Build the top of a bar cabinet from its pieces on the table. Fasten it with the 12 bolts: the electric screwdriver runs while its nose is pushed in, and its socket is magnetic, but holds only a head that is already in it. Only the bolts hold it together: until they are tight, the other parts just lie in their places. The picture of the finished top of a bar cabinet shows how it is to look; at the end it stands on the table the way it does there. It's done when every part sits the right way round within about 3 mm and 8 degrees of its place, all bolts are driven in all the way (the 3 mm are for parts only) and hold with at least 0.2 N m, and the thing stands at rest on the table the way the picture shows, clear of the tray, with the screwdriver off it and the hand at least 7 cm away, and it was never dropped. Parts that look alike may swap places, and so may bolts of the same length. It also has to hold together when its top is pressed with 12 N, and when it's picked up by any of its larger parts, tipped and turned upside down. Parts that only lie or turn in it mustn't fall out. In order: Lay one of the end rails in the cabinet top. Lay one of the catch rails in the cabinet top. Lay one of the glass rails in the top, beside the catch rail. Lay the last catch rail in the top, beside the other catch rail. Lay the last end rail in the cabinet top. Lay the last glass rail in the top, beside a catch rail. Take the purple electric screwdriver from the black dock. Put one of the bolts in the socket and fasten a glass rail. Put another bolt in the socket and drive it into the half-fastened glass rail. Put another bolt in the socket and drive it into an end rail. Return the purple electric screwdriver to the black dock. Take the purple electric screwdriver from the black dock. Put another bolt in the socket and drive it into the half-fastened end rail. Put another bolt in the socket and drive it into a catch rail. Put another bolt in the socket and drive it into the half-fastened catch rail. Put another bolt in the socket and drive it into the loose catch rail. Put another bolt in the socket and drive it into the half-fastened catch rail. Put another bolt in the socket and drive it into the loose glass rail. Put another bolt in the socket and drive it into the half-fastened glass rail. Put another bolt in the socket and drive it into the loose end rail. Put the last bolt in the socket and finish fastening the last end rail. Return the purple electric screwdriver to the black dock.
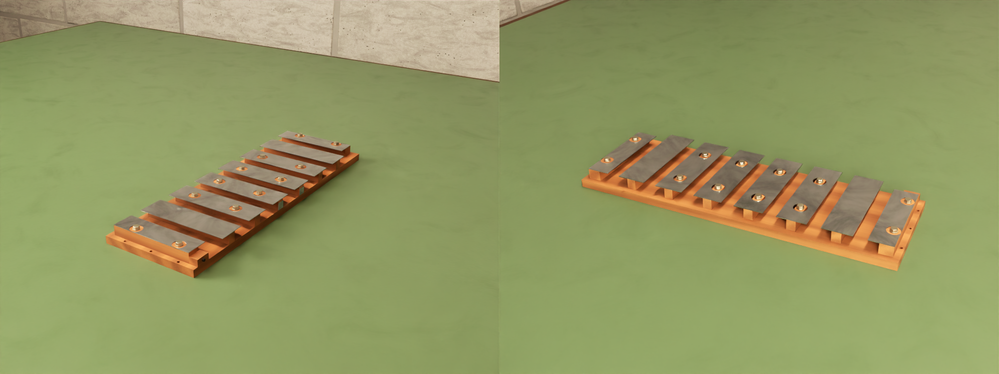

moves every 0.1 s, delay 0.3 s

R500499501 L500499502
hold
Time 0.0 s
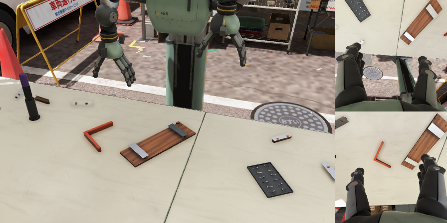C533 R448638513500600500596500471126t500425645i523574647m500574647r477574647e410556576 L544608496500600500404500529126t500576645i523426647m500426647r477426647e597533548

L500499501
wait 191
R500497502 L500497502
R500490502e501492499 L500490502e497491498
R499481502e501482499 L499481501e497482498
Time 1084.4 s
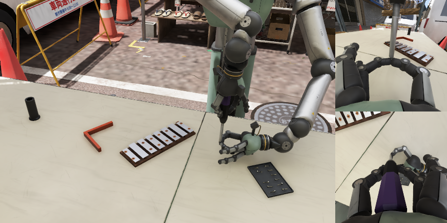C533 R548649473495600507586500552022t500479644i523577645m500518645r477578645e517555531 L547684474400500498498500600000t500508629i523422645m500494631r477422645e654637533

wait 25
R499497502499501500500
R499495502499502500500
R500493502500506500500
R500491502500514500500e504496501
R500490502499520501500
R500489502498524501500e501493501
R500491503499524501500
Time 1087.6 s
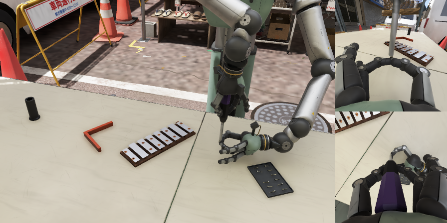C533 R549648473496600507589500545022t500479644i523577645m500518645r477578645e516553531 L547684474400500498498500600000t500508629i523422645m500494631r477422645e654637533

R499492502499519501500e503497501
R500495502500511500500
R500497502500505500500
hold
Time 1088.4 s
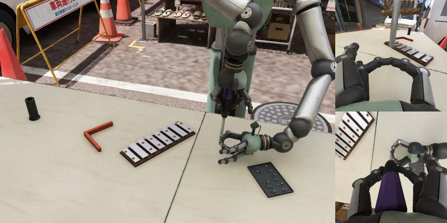C533 R549644473497600507600503505022t500479644i523577645m500518645r477578645e515551532 L547684474400500498498500600000t500508629i523422645m500494631r477422645e654638533

hold
R499498502
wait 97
Rm500465481
hold
hold
hold
hold
hold
hold
hold
hold
hold
hold
hold
hold
hold
hold
hold
hold
hold
hold
hold
hold
hold
hold
hold
hold
hold
hold
hold
hold
hold
hold
hold
hold
hold
hold
hold
hold
hold
hold
hold
hold
hold
hold
L500499501
R495498505500499500500 L504499500500500499500
R489499509500497500500 L510499498500500496500
R481499514499493499500 L519495493502500488500
R473498519499490499500 L526491488503499479500
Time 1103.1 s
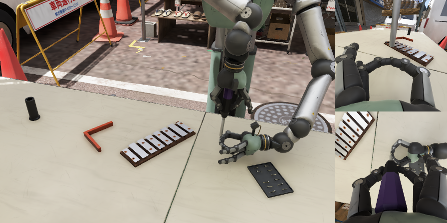C533 R549643473497600507600503505022t500479644i523577645m500518645r477578645e515551532 L547684474400500498498500600000t500508629i523422645m500494631r477422645e654638533

R464499524499488498500 L532493481505499468500
R460502527499487498500 L533499478507498459500
R455503528499486499500e453491518 L533502472507496452500e497454460
R454502526499486499500 L531506470506494449500
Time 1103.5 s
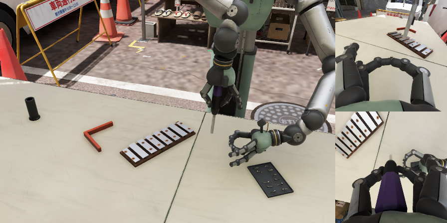C533 R539644479497600505598502517022t500479644i523577645m500518645r477578645e503548534 L557683469403524498497496600000t500508629i523422645m500495631r477422645e663633532

R456501525499486498500 L529509469504493450500
R457503526499486499500e463494524 L527512471503494453500
R458502526499486499500 L522513476502495462500t500496497
R460502526499486499500 L517514483501496471500
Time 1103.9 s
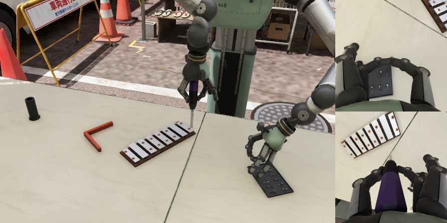C533 R517646492499600503592500540022t500479644i523577645m500518645r477578645e476544544 L574687455449586498482492598000t500508629i523422645m500495631r477422645e658611512

R465502523499487499500 L511517492500497482500m500505497
R470501519499489500500 L505519499499499491500
R478500514500492500500e483506515 L502518503
R486499509500495500500 L500512503500500499500
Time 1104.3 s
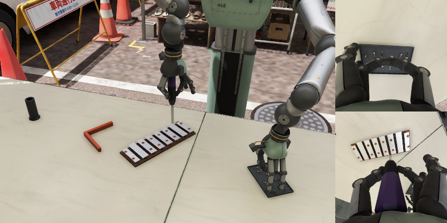C533 R500648501500600500581499559022t500479644i523577645m500518645r477578645e461542556 L583694446491600499473499596000t500508629i523422645m500495631r477422645e634603503

R493500505 L500509503
R499499500500499501500
Lr500504502
R502498500500500500500 L501505503
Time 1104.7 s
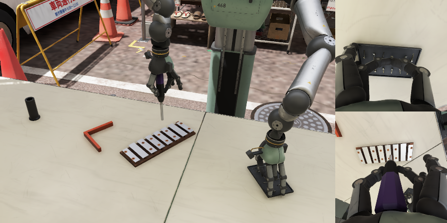C533 R492648506501600500576500565022t500479644i523577645m500518645r477578645e455543562 L584699447495600497473502596000t500508629i523421644m500495631r477417642e631605503

hold
R500498500
hold
hold
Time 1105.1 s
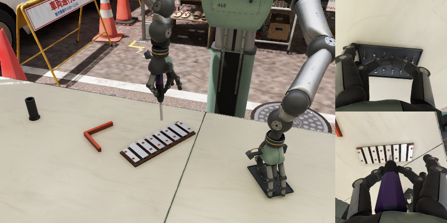C533 R492648506500600500575500566022t500479644i523577645m500518645r477578645e455543562 L584699446495600496473503596000t500508629i523421644m500495631r477417642e632605503

hold
R501498502
hold
L499502506
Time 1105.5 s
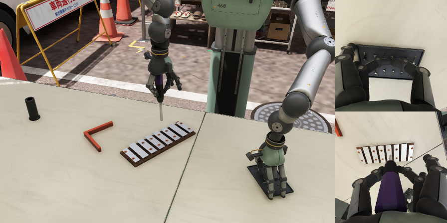C533 R492648505500600500575500566022t500479644i523577645m500518645r477578645e455543562 L584700446495600497473502596000t500508629i523417643m500495631r477417642e631605503

L501499502500500500500
hold
L500499502
Lr500504502
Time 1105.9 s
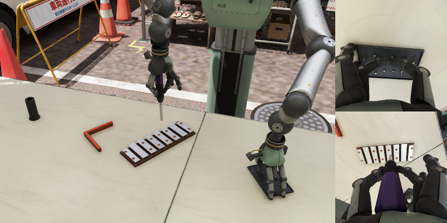C533 R492648505500600500575500566022t500479644i523577645m500518645r477578645e455543562 L584700446495600496473502596000t500508629i523417643m500495631r477417642e631605503

hold
hold
Lr500504502
hold
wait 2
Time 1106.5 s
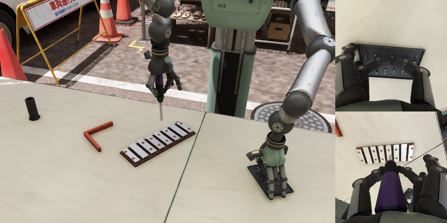C533 R492648505500600500575500566022t500479644i523577645m500518645r477578645e455543562 L584699445495600497473502596000t500508629i523419643m500495631r477418643e630605503

Lt500498499i500502501m500502499r500502501
Lt500499500i500499500m500501500r500499500
Lt500501500i500501500m500499500r500501500
Li500501500r500501500
Lt500502500m500498500
Lt500502500m500498500
Lt500504500i500502501m500496500r500502501
Lr500502502
Li500503502r500503502
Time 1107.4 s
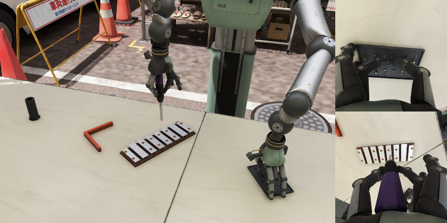C533 R492648505500600500575500566022t500479644i523577645m500518645r477578645e455543562 L584700446495600497473501596000t500509629i523417642m500494631r477417642e630605503

Lt500501500
L500497502
L500494503r500504502
L500489503i500504502r500504502
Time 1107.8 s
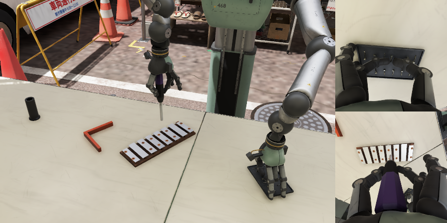C533 R492648505500600500575500566022t500479644i523577645m500518645r477578645e455543562 L584700446495600497473501596005t500512629i523417642m500490631r477416642e630605503

L501484502r500504502
L502480502i500496498m500499500r500498499
L501479501i500487492r500488493
L501482501i500484491r500486492
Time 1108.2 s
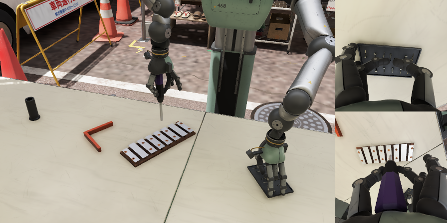C533 R492648505500600500575500566022t500479644i523577645m500518645r477578645e455543562 L584695446495600497473501596005t500512629i523420644m500490631r477420644e632603503

L501487501i500484490r500487491
L501493501i500489492r500490493
Li500494495r500492494
hold
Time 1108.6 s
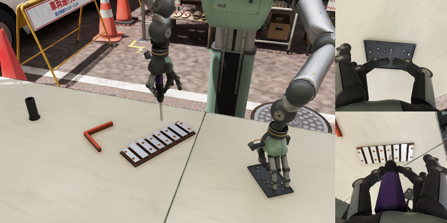C533 R492648505500600500575500566022t500479644i523577645m500518645r477578645e455543562 L584688446495600497473501596006t500512629i523404635m500489631r477407636e635601502

Li500498498r500496497
hold
Li500499499
Li500497498
hold
Li500499498
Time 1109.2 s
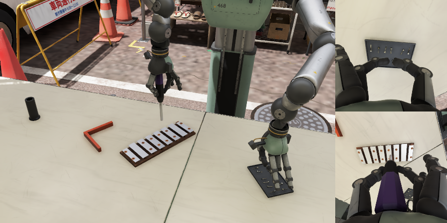C533 R492648505500600500575500566022t500479644i523577645m500518645r477578645e455543562 L584688446495600497473501596006t500512629i523400631m500489631r477397629e635601502

hold
hold
Li500500501
Li500501501
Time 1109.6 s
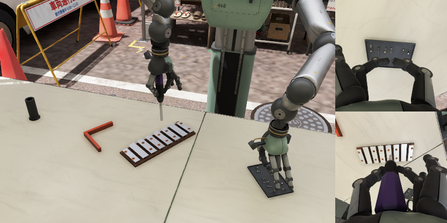C533 R492648505500600500575500566022t500479644i523577645m500518645r477578645e455543562 L584688446495600497473501596006t500512629i523398629m500489631r477397629e635601502

Li500500501
hold
hold
hold
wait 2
